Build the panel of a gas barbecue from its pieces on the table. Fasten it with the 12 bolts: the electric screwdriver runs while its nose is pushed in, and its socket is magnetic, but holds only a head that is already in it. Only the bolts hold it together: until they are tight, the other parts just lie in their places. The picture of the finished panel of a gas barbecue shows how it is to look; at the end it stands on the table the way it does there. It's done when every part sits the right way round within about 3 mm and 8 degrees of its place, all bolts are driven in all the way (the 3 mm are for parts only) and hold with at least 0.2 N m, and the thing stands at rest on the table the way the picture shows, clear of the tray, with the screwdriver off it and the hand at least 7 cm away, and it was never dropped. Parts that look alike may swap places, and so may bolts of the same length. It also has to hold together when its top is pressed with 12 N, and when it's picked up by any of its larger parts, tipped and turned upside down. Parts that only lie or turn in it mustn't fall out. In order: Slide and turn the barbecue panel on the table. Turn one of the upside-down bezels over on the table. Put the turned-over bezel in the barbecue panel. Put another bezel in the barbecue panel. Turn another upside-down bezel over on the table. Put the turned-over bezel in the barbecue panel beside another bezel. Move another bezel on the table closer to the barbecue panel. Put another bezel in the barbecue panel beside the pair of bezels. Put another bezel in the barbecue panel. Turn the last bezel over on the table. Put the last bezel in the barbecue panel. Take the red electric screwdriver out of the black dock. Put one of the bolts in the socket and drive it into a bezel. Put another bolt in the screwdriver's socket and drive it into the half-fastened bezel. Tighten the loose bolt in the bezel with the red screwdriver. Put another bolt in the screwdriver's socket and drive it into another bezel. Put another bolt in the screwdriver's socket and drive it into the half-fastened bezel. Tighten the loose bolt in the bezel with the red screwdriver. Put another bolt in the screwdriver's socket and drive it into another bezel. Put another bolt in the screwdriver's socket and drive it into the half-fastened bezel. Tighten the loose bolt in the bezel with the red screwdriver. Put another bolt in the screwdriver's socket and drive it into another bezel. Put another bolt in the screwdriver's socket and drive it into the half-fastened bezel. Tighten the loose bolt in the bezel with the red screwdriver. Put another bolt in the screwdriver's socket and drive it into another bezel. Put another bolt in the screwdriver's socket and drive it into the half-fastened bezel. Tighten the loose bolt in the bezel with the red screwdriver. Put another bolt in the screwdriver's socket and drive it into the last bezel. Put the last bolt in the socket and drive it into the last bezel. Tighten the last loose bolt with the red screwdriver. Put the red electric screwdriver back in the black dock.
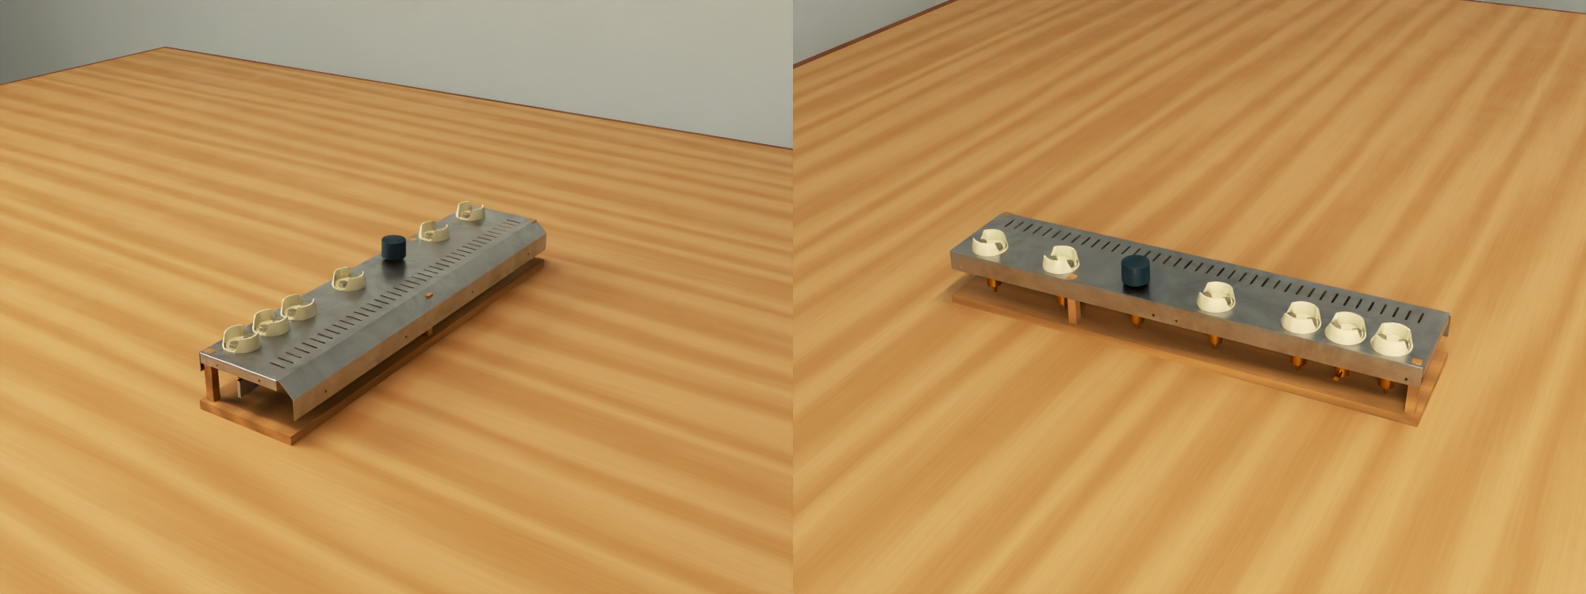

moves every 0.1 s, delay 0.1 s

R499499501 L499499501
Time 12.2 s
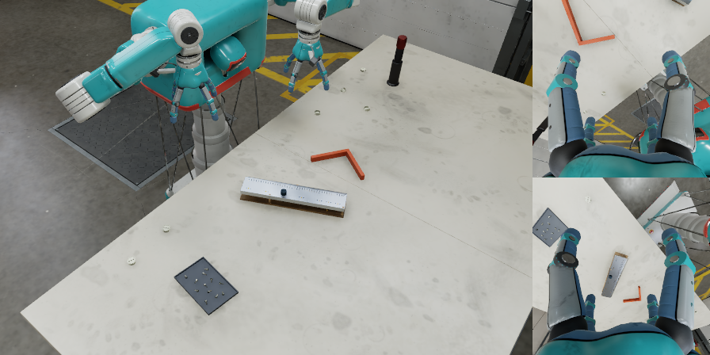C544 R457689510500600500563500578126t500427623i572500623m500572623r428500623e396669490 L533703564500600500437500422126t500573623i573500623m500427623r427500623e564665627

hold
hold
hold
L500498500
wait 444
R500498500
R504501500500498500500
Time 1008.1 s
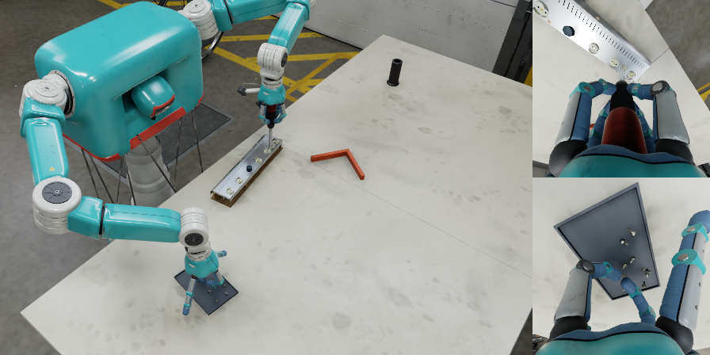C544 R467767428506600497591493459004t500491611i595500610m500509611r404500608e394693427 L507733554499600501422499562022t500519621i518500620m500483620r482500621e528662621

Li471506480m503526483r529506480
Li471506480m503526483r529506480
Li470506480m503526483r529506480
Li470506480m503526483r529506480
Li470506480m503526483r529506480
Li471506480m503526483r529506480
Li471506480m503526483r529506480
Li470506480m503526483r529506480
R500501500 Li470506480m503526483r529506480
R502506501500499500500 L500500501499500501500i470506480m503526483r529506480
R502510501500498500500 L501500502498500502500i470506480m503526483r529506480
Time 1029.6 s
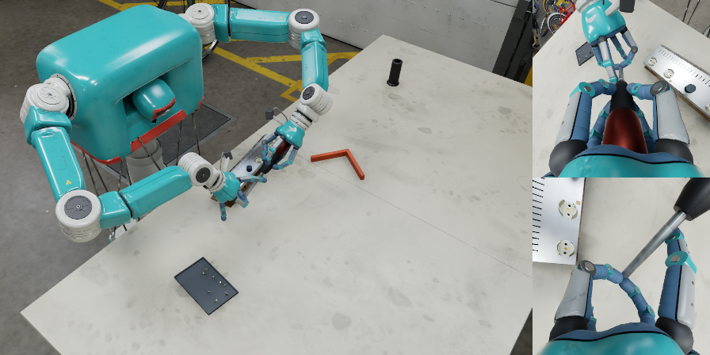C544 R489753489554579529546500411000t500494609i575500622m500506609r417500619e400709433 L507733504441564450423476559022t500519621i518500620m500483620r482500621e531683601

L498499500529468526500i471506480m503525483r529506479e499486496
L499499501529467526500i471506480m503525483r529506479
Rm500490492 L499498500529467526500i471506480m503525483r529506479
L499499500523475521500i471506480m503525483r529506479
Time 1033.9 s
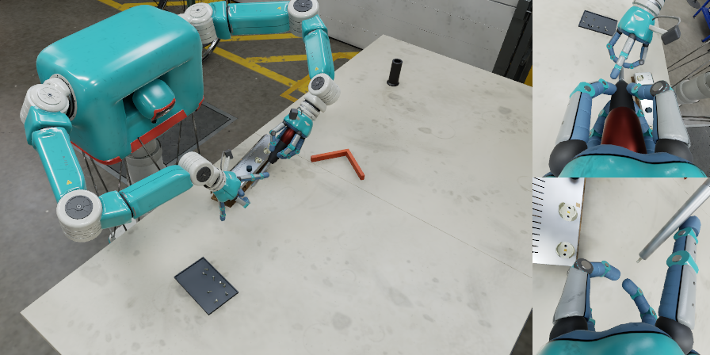C544 R489753489554579529547501412009t500489611i590500614m500511611r411500615e401709433 L512727508441563450426432502022t500519621i518500620m500483620r482500621e531675604

Rr497500497 Li470506479m503525483r529506480
Ri503500497r498500498 Li470506479m503525483r529506480
Ri503500497r498500498 Li470506479m503526483r529506480
Ri503500497r498500498 Li470506479m503526483r529506480
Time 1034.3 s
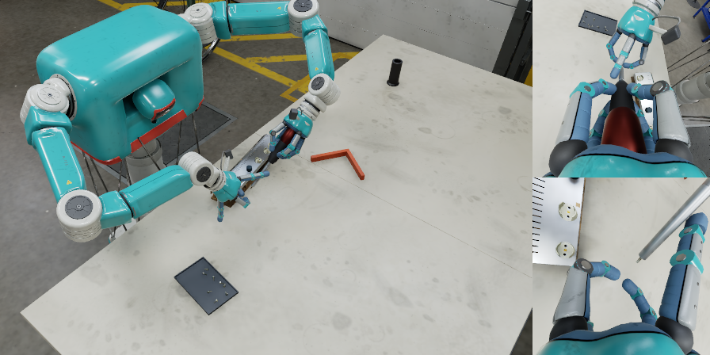C544 R489753489554579529547501412009t500489611i593500612m500511611r407500611e401709433 L512727508441563450426432502022t500519621i518500620m500483620r482500621e531675604

Ri502500498 Li470506479m503526483r529506480
Li470506479m503525483r529506480
Ri502500498r498500498 Li470506479m503526483r529506480
Li470506479m503526483r529506480
Rr498500498 Li470506479m503526483r529506480
Rr498500498 Li470506479m503526483r529506480
Rr498500498 Li470506479m503526483r529506480
Rr498500498 Li470506479m503526483r529506480
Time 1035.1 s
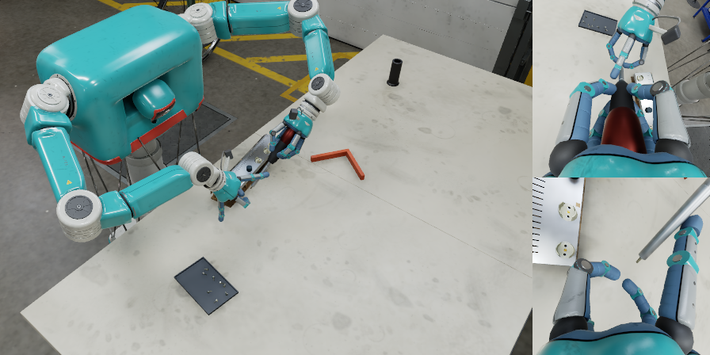C544 R489753489554579529547501412009t500489611i590500614m500511611r409500613e401709433 L512727508441563450426432502022t500519621i518500620m500483620r482500621e531675604

Li470506479m503526483r529506480
Rr496500497 Li470506479m503526483r529506480
Li470506479m503526483r529506480
Li470506479m503526483r529506480
Rr497500497 Li470506479m503526483r529506480
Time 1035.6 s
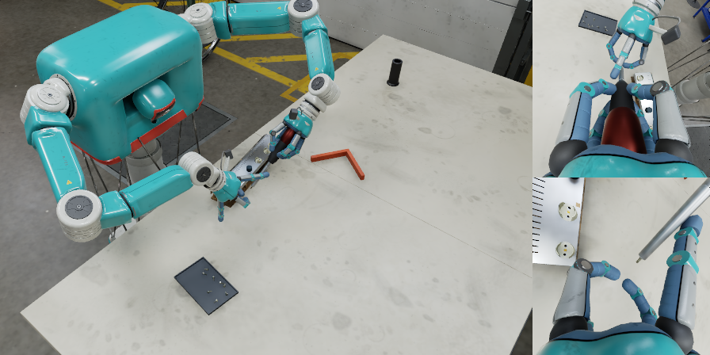C544 R489753489554579529547501412009t500489611i590500614m500511611r407500612e401709433 L512727508441563450426432502022t500519621i518500620m500483620r482500621e531675604

Rr497500497 Li470506479m503526483r529506480
Rr497500497 Li470506479m503526483r529506480
Li470506479m503526483r529506480
Li470506479m503526483r529506480
Li470506479m503526483r529506480
Li470506479m503526483r529506480
Li470506479m503526483r529506480
Li470506479m503526483r529506480
Li470506479m503526483r529506480
Li470506479m503526483r529506481
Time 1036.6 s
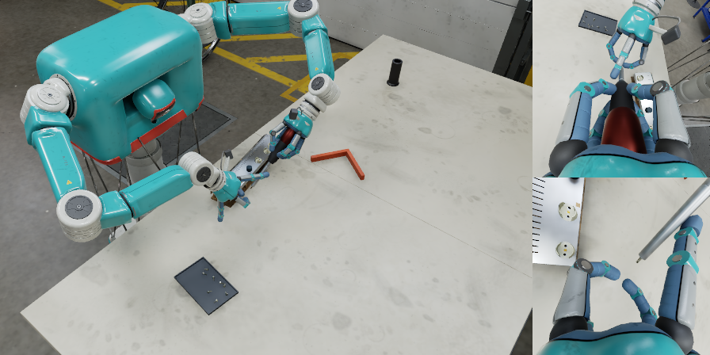C544 R489753489554579529547501412009t500489611i590500614m500511611r407500611e401709433 L512727508441563450426432502022t500519621i518500620m500483620r482500621e531675604

Li470506479m503526483r529506481
Li470506479m503526483r529506480
Li470506479m503526483r529506480
Li470506479m503526483r529506480
Li470506479m503526483r529506480
Li470506479m503526483r529506480
Li470506479m503526483r529506480
Li470506479m503526483r529506480
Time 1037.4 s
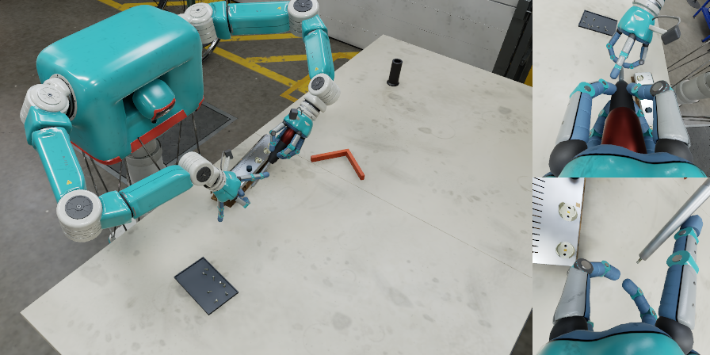C544 R489753489554579529547501412009t500489611i590500614m500511611r407500611e401709433 L512727508441563450426432502022t500519621i518500620m500483620r482500621e531675604

Li470506479m503526483r529506480
Li470506479m503526483r529506480
Li470506479m503526483r529506480
Li470506479m503526483r529506480
Li470506479m503526483r529506480
Li470506479m503526483r529506480
Li470506479m503526483r529506480
Li470506479m503526482r529506480
Li470506479m503526482r529506480
Li470506479m503526482r529506480
Li470506479m503526483r529506480
Li470506479m503526482r529506480
Li470506479m503526482r529506480
Li470506479m503526482r529506480
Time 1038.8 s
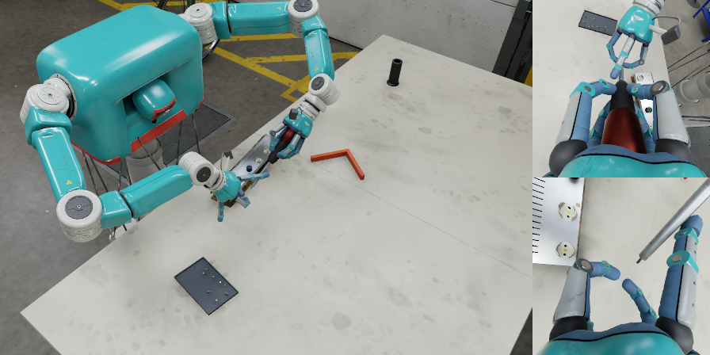C544 R489753489554579529547501412009t500489611i590500614m500511611r407500611e401709433 L512727508441563450426432502022t500519621i518500620m500483620r482500621e531675604

Li470506479m503526482r529506480
Li470506479m503526482r529506480
Li470506479m503526482r529506480
Li470506479m503526482r529506480
Li470506479m503526482r529506480
Li470506479m503526482r529506480
Li470506479m503526482r529506480
Li470506479m503526482r529506480
Li470506479m503526482r529506480
Li470506479m503526482r529506480
Li470506479m503526482r529506480
Lt500479488i470506479m503526482r529506480
Li470506479m503526482r529506480
Li470506479m503526482r529506480
Li470506479m503526482r529506480
Li470506479m503526482r529506480
Li470506479m503526482r529506480
Li470506479m503526482r529506480
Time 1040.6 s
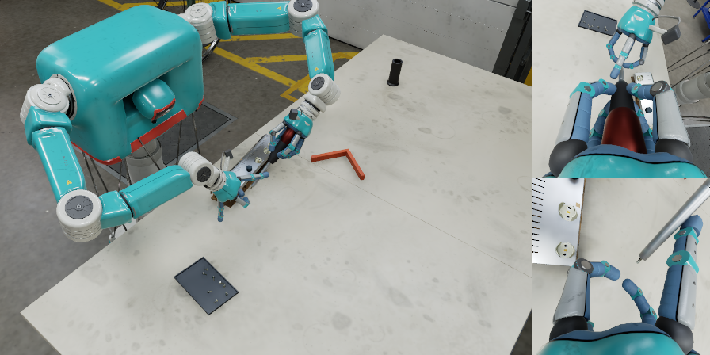C544 R489753489554579529547501412009t500489611i590500614m500511611r407500611e401709433 L512727508441563450426432502022t500519621i518500620m500483620r482500621e531675604

Li470506479m503526482r529506480
Li470506479m503526482r529506480
Li470506479m503526482r529506480
Li470506479m503526482r529506480
Li470506479m503526482r529506480
Li470506479m503526482r529506480
Li470506479m503526482r529506480
Li470506479m503526482r529506480
Li470506479m503526482r529506480
Li470506479m503526482r529506480
Li470506479m503526482r529506480
Li470506479m503526482r529506480
Li470506479m503526482r529506480
Li470506479m503526482r529506480
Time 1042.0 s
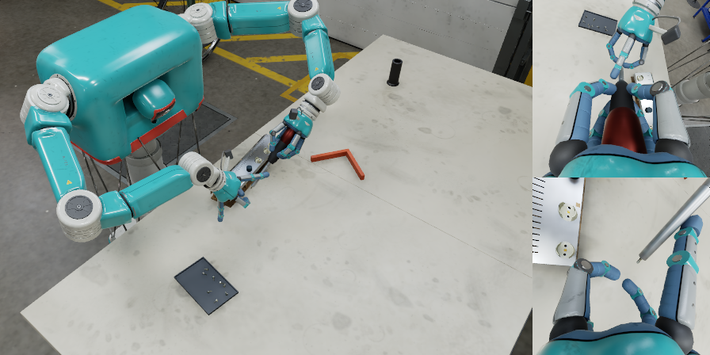C544 R489753489554579529547501412009t500489611i590500614m500511611r407500611e401709433 L512727508441563450426432502022t500519621i518500620m500483620r482500621e531675604

Li470506479m503526482r529506480
Li470506479m503526482r529506480
Li470506479m503526482r529506480
Li470506479m503526482r529506480
Li470506479m503526482r529506480
Li470506479m503526482r529506480
Li470506479m503526482r529506480
Li470506479m503526482r529506480
Li470506479m503526482r529506480
Li470506479m503526482r529506480
Li470506479m503526482r529506480
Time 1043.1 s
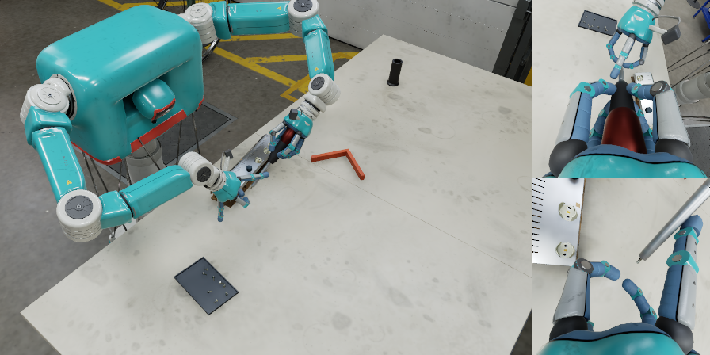C544 R489753489554579529547501412009t500489611i590500614m500511611r407500611e401709433 L512727508441563450426432502022t500519621i518500620m500483620r482500621e531675604

Li470506479m503526482r529506480
Li470506479m503526482r529506480
Li470506479m503526482r529506480
Li470505479m503526482r529506480
Li470505478m503526482r529506480
Li470505478m503526482r529506480
Li470505479m503526482r529506480
Li470505479m503526482r529506480
Li470505479m503526482r529506480
Li470505479m503526482r529506480
Li470505479m503526482r529506480
Li470505478m503526482r529506480
Li470505478m503526482r529506480
Li470505479m503526482r529506480
Li470505479m503526482r529506480
Li470505479m503526482r529506480
Li470505479m503526482r529506481
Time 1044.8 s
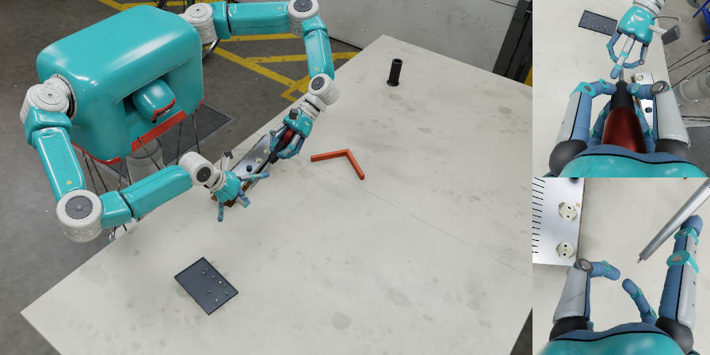C544 R489753489554579529547501412009t500489611i590500614m500511611r407500611e401709433 L512727508441563450426432502022t500519621i518500620m500483620r482500621e531675604

Li470505479m503526482r529506481
Li470505478m503526482r529506480
Li470505479m503526482r529506480
Li470505479m503526482r529506480
Li470505479m503526482r529506480
Li470505479m503526482r529506480
Li470505479m503526482r529506480
R499498500 L500497501i470505479m503526482r529506480
R497497498 L502495503i470505479m503526482r529506480
R494495495501502501500 L503492507500501498500i470505479m503526482r529506480
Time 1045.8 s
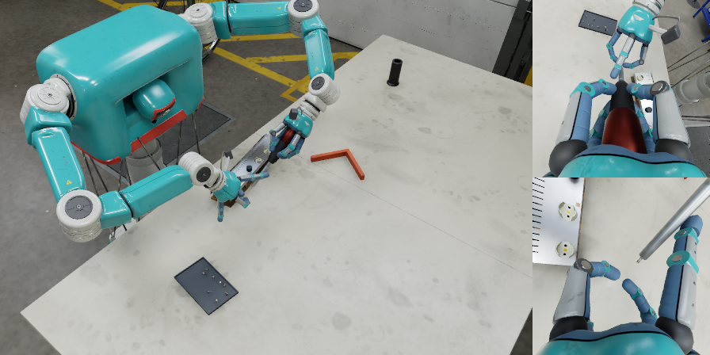C544 R489753489554579529547501412009t500489611i590500614m500511611r407500611e401709433 L512727508441563450426432502022t500519621i518500620m500483620r482500621e531675604

R491495490503507504500 L504488513500503495500i470505479m503526482r529506480
R489495485506512507500i508500493r498500498 L504485520501505491500i470505479m503526482r529506480
R489496481509519510500 L503485527502508486500i470505479m503526482r529506480
R491498478511524513500i505500495m500499500 L500487532502511482500i470505479m503526482r529506480e494472520
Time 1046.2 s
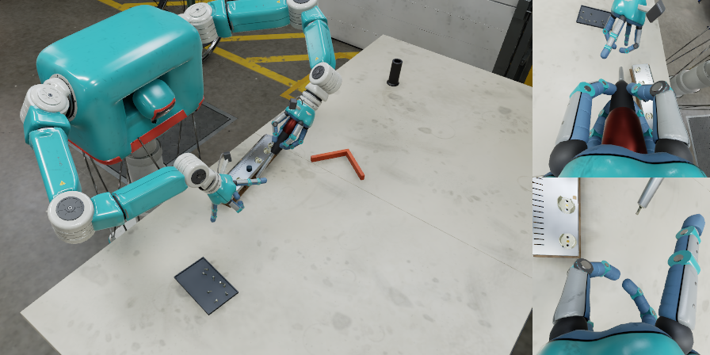C544 R485752483551581527534510406009t500489611i593500612m500511611r407500611e397707431 L514723515445569454420440505022t500519621i518500620m500483620r482500621e531670608

R493500476513528514500i503500497r498500498 L497489534503513480500i470505479m503526482r529506480
R494501476513530514500t500501500i501500499r497500497 L494490534504515479500i470505479m503526482r529506480
R493502475512531514500t500503498i501500499m500496497r498500498 L493493533505516479500i470505479m503526482r529506480
R494501475510532514500t500505497i497500502m500493496r501500500 L494495533506517480500i470505479m503526482r529506480
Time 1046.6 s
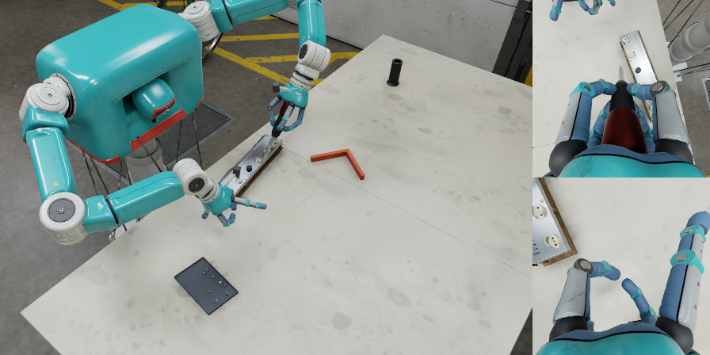C544 R482752473544587522488530406008t500489611i594500611m500510611r408500612e394707429 L513720530461586468408466521022t500519621i518500620m500483620r482500621e528659617

R494502477510532513500t500505497i495500504m500493496r503500502 L493498533507517482500i470505479m503526482r529506480
R494502478509532512500i495500504m500496498r504500503 L493501532508517483500i470505479m503526482r529506480
R493503477509533512500t500497503i506500495m500504504r492500493 L493504531509517483500i470505479m503526482r529506480
R493503477508534511500 L494506529509517484500i470505479m503526482r529506480
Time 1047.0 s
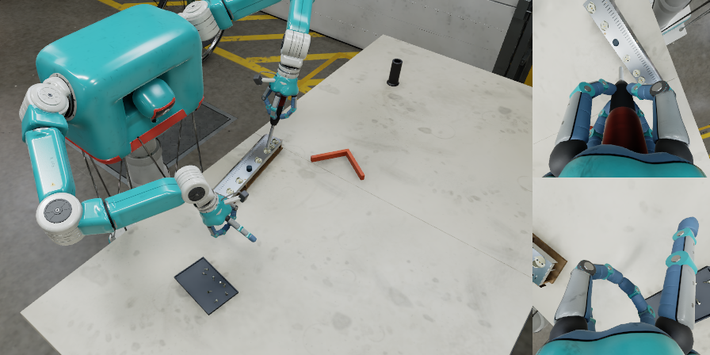C544 R479754462535592516439536429000t500494608i588500616m500505607r414500617e392707429 L511721545480597485410488543022t500519621i518500620m500483620r482500621e525653623

R492504477507534511500m500504503 L494508527509516487500i470505479m503526482r529506480e497492501
R493505476506534511500t500500501r495500495 L495507523508513490500i470505479m503526482r529506480
R494506476505534510500i503500497r496500496 L496504515505508493500i470505479m503526482r529506480
R494507477504535509500r498500498 L497503508503504496500i470505479m503526482r529506480
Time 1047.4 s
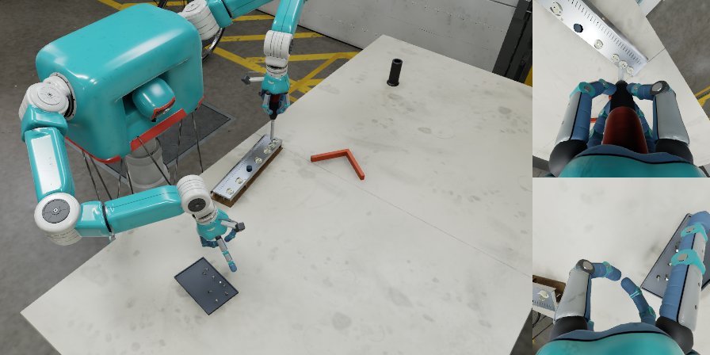C544 R476757451526596510408528474005t500491611i594500610m500509611r408500612e392707429 L509725556497600500420498560022t500519621i518500620m500483620r482500621e523650624

R494507476504535508500 L499500503502502499500i470505479m503526482r529506480
R493507476503535508500i503500497r498500498 L499498501i470505479m503526482r529506480
R493506476502535508500r498500498 Li470505479m503526482r529506480
R493506477501535507500 Li470505479m503526482r529506480
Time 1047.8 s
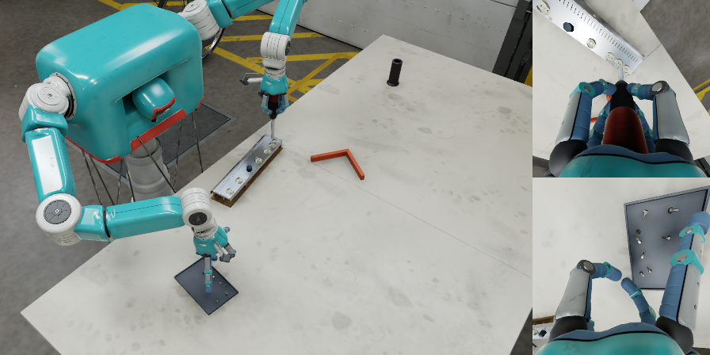C544 R473761440517599504405515526005t500491612i594500611m500509611r409500613e392708429 L509726557499600502422498562022t500519621i518500620m500483620r482500621e523650623

R493507477500536506500 Li470505479m503526482r529506480
R493508477499535506500m500499500r496500497 Li470505479m503526482r529506480
R495507480499531505500 Li470505479m503526482r529506480
R497506484498524503500 Li470505479m503526482r529506480
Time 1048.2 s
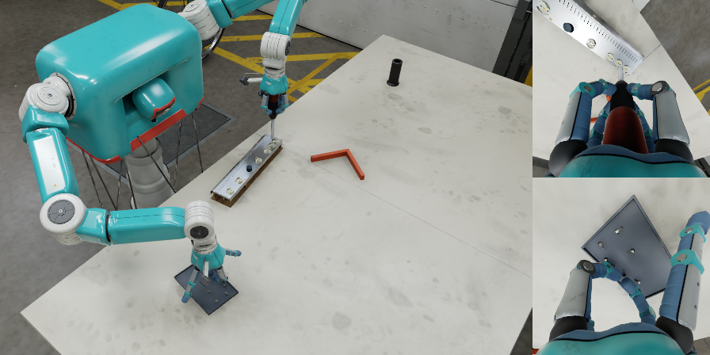C544 R471765430507600497430507571004t500491612i594500610m500509611r409500613e394708430 L509726557499600502422498562022t500519621i518500620m500483620r482500621e523650623

R497504488498517502500r497500497 Li470505479m503526482r529506480
R498502493499510501500r497500497 Li470505479m503526482r529506480
R499499498r497500497 Li470505479m503526482r529506480
R499498500500501500500 Li470505479m503526482r529506480
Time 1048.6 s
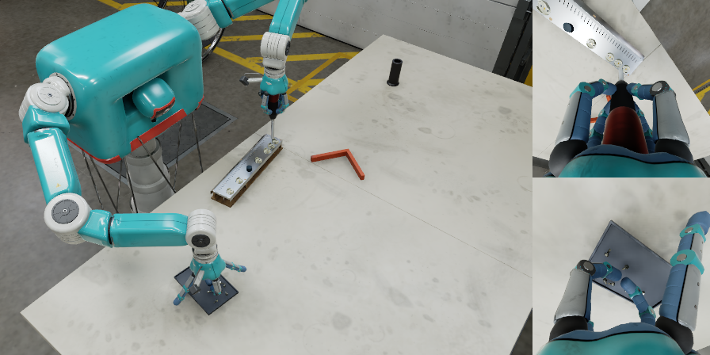C544 R470768425504600494448507585004t500491612i594500610m500509611r407500612e396709431 L509726557499600502422498562022t500519621i518500620m500483620r482500621e523650623

Li470505479m503526482r529506480
Li470505479m503526482r529506480
Li470505479m503526482r529506480
Li470505479m503526482r529506480
Li470505479m503526482r529506480
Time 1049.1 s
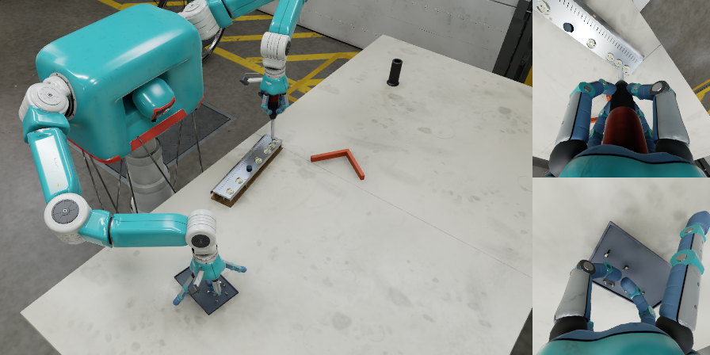C544 R470768425504600494448507585004t500491612i594500610m500508611r407500611e396709431 L509726557499600502422498562022t500519621i518500620m500483620r482500621e523650623

Li470505479m503526482r529506480
Li470505479m503526482r529506480
Li470505478m503526482r529506480
Li470505478m503526482r529505480
Li470505479m503526482r529505480
Li470505479m503526482r529505480
Li470505479m503526482r529505480
Li470505479m503526482r529505480
Li470505479m503526482r529505480
Li470505479m503526482r529505480
Li470505479m503526482r529505480
Li470505479m503526482r529505480
Li470505478m503526482r529505480
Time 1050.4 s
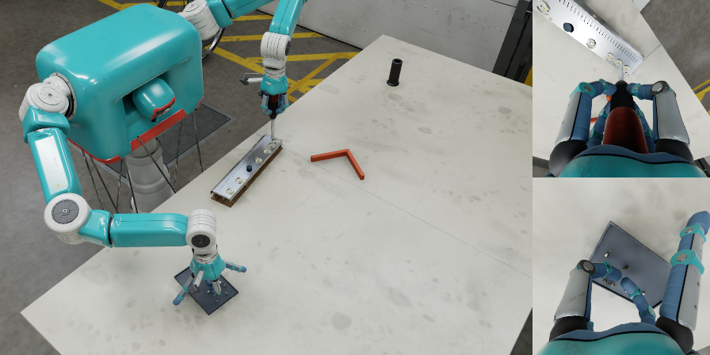C544 R470768425504600494448507585004t500491612i594500610m500508611r407500611e396709431 L509726557499600502422498562022t500519621i518500620m500483620r482500621e523650623

Li470505478m503526482r529505480
Li470505479m503526482r529505480
Li470505479m503526482r529505480
Li470505479m503526482r529505480
Li470505478m503526482r529505480
Li470505478m503526482r529505480
Li470505479m503526482r529505480
Li470505479m503526482r529505480
Li470505479m503526482r529505480
Li470505478m503526482r529505480
Li470505478m503526482r529505480
Li470505479m503526482r529505480
Li470505479m503526482r529505480
Li470505479m503526482r529505480
Li470505478m503526482r529505480
Li470505478m503526482r529505480
Li470505479m503526482r529505480
Li470505479m503526482r529505480
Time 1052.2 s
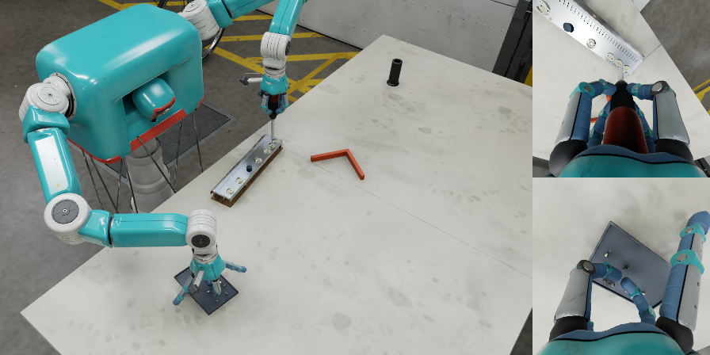C544 R470768425504600494448507585004t500491612i594500610m500508611r407500611e396709431 L509726557499600502422498562022t500519621i518500620m500483620r482500621e523650623

Li470505478m503526482r529505480
Li470505478m503526482r529505480
Li470505479m503526482r529505480
Li470505479m503526482r529505480
Li470505479m503526482r529505480
Li470505479m503526482r529505480
Li470505479m503526482r529505480
Li470505479m503526482r529505480
Li470505479m503526482r529505480
Li470505479m503526482r529505480
Li470505479m503526482r529505480
Li470505479m503526482r529505480
Li470505479m503526482r529505480
Li470505479m503526482r529505480
Li470505479m503526482r529505480
Li470505479m503526482r529505480
Li470505479m503526482r529505480
Li470505479m503526482r529505480
Li470505479m503526482r529505480
Li470505479m503526482r529505480
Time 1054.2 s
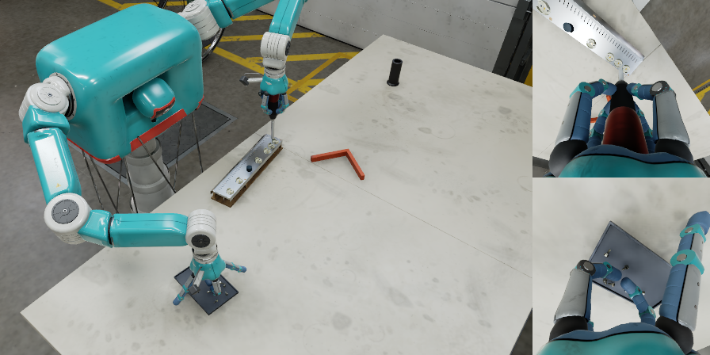C544 R470768425504600494448507585004t500491612i594500610m500508611r407500611e396709431 L509726557499600502422498562022t500519621i518500620m500483620r482500621e523650623

Li470505479m503526482r529505480
Li470505479m503526482r529505480
Li470505479m503526482r529505480
Li470505479m503526482r529505480
Li470505479m503526482r529505480
Li470505479m503526482r529505480
Li470505479m503526482r529505480
Li470505479m503526482r529505480
Li470505479m503526482r529505480
L499499501i470505479m503526482r529505480
L499501501i470505479m503526482r529505480
L499503501i470505479m503526482r529505480
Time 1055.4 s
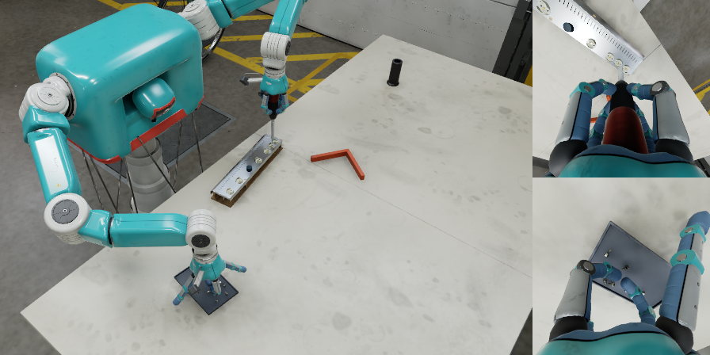C544 R470768425504600494448507585004t500491612i594500610m500508611r407500611e396709431 L509726557499600502422498562022t500519621i518500620m500483620r482500621e523650623

L499503501499500500500i470505479m503526482r529505480
L499503500i470505479m503526482r529505480
L499503500i470505479m503526482r529505480
L499503500i470505479m503526482r529505480
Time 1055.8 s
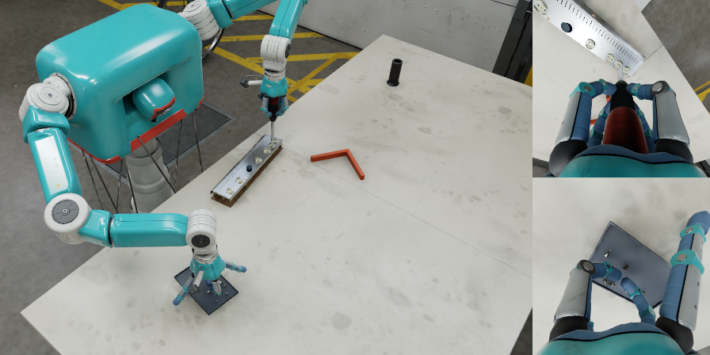C544 R470768425504600494448507585004t500491612i594500610m500508611r407500611e396709431 L509729557499600501422498562022t500519621i518500620m500483620r482500621e524651623

L498502500i470505479m503526482r529505480
Li470505479m503526482r529505480
L499498501i470505479m503526482r529505480
Li470505479m503526482r529505480
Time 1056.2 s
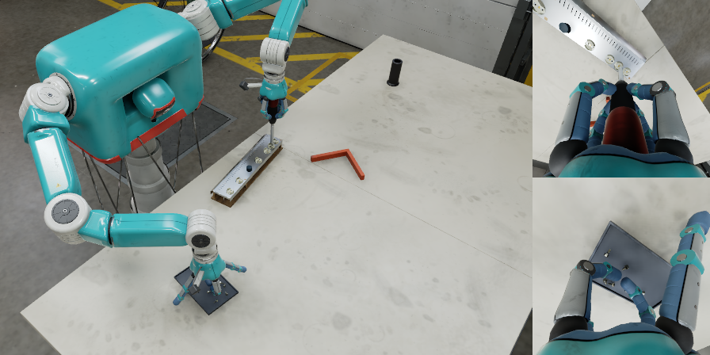C544 R470768425504600494448507585004t500491612i594500610m500508611r407500611e396709431 L509730557499600501422498562022t500519621i518500620m500483620r482500621e524652622

Li470505479m503526482r529505480
Li470505479m503526482r529505480
Li470505479m503526482r529505480
Li470505479m503526482r529505480
Li470505479m503526482r529505480
Li470505479m503526482r529505480
Li470505479m503526482r529505480
Li470505479m503526482r529505480
Li470505479m503526482r529505480
Li470505479m503526482r529505480
Li470505479m503526482r529505480
Li470505479m503526482r529505480
Li470505479m503526482r529505480
Li470505479m503526482r529505480
Li470505479m503526482r529505480
Li470505479m503526482r529505480
Li470505479m503526482r529505480
Li470505479m503526482r529505480
Li470505479m503526482r529505480
Li470505479m503526482r529505480
Li470505479m503526482r529505480
Li470505479m503526482r529505480
Li470505479m503526482r529505480
Li470505479m503526482r529505480
Li470505479m503526482r529505480
Li470505479m503526482r529505480
Li470505479m503526482r529505480
Li470505479m503526482r529505480
Li470505479m503526482r529505480
Li470505479m503526482r529505480
Li470505479m503526482r529505480
Li470505479m503526482r529505480
Li470505479m503526482r529505480
Li470505479m503526482r529505480
Li470505479m503526482r529505480
Li470505479m503526482r529505480
Li470505479m503526482r529505480
Li470505479m503526482r529505480
Li470505479m503526482r529505480
Li470505479m503526482r529505480
Li470505479m503526482r529505480
Li470505479m503526482r529505480
Li470505479m503526482r529505480
Li470505479m503526482r529505480
L499498500i470505479m503526482r529505480
L500500500i470505479m503526482r529505480
L500501500i470505479m503526482r529505480
L500500501i470505479m503526482r529505480
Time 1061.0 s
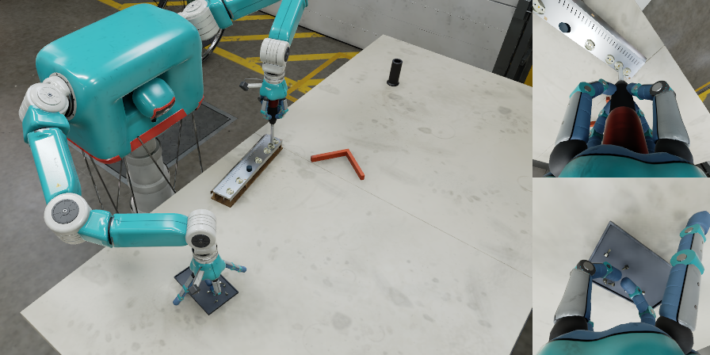C544 R470768425504600494448507585004t500491612i594500610m500508611r407500611e396709431 L509731557499600501422498562022t500519621i518500620m500483620r482500621e524652622

L499499501i470505479m503526482r529505480
L499500500i470505479m503526482r529505480
L499500500i470505479m503526482r529505480
L499499501i470505479m503526482r529505480
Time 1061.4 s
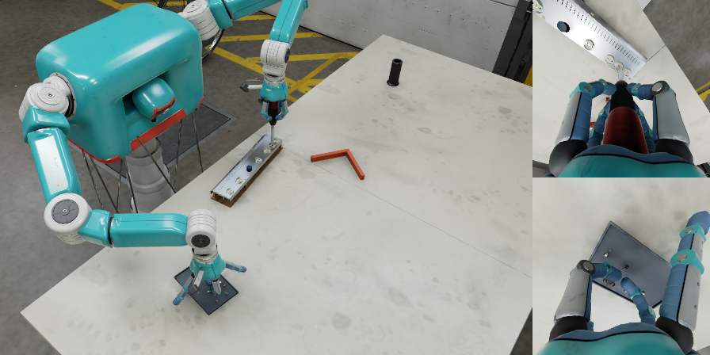C544 R470768425504600494448507585004t500491612i594500610m500508611r407500611e396709431 L509732557499600501422498562022t500519621i518500620m500483620r482500621e525653622

L499499501i470505479m503526482r529505480
Li470505479m503526482r529505480
Li470505479m503526482r529505480
Li470505479m503526482r529505480
Li470505479m503526482r529505480
Li470505479m503526482r529505480
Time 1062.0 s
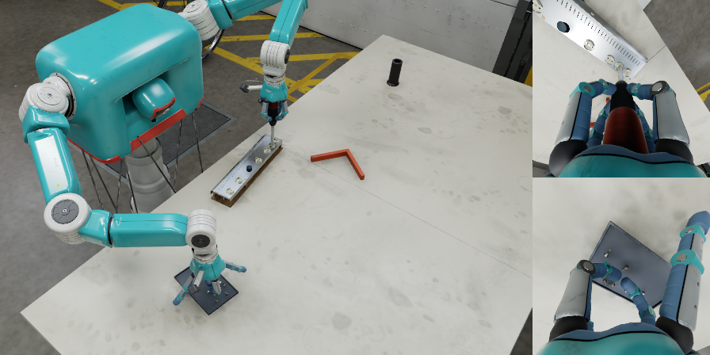C544 R470768425504600494448507585004t500491612i594500610m500508611r407500611e396709431 L509732557499600501422498562022t500519621i518500620m500483620r482500621e525653622

Li470505479m503526482r529505480
Li470505479m503526482r529505480
Li470505479m503526482r529505480
Li470505479m503526482r529505480
Li470505479m503526482r529505480
Li470505479m503526482r529505480
Li470505479m503526482r529505480
Li470505479m503526482r529505480
Li470505479m503526482r529505480
Lt500479487i470505479m503526482r529505480
Li470505479m503526482r529505480
Li470505479m503526482r529505480
Li470505479m503526482r529505480
Li470505479m503526482r529505480
Li470505479m503526482r529505480
Li470505479m503526482r529505480
Li470505479m503526482r529505480
Li470505479m503526482r529505480
Li470505479m503526482r529505480
Li470505479m503526482r529505480
Li470505479m503526483r529505480
Li470505479m503526483r529505480
Li470505479m503526482r529505480
Li470505479m503526482r529505480
Li470505479m503526483r529505480
Li470505479m503526483r529505480
Li470505479m503526483r529505480
Li470505479m503526483r529505480
Li470505479m503526483r529505480
Li470505479m503526483r529505480
Li470505479m503526483r529505480
Li470505479m503526483r529505480
Li470505479m503526483r529505480
Li470505479m503526483r529505480
Li470505479m503526483r529505480
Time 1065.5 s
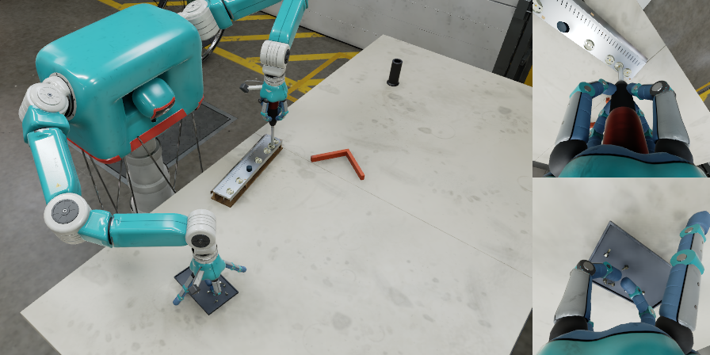C544 R470768425504600494448507585004t500491612i594500610m500508611r407500611e396709431 L509732557499600501422498562022t500519621i518500620m500483620r482500621e525653622

Li470505479m503526483r529505480
Li470505479m503526483r529505480
Li470505479m503526483r529505480
L499499501i470505479m503526483r529505480
L499499502i470505479m503526483r529505480
Li470505479m503526483r529505480
L499499502i470505479m503526483r529505480
L499498502i470505479m503526483r529505480
